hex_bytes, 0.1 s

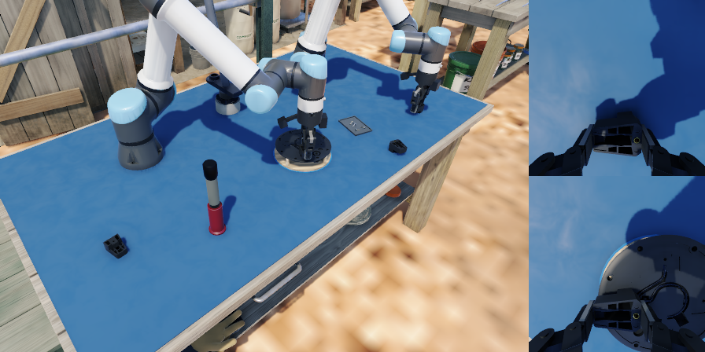R 136 713 974, 0 100 -1, -6 1 100, 56. L 614 754 1322, 0 100 0, 66 0 75, 56. Camera 788, 0 65 76, 100 0 0

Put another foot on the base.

80080080080080080075E80080080080080080075C
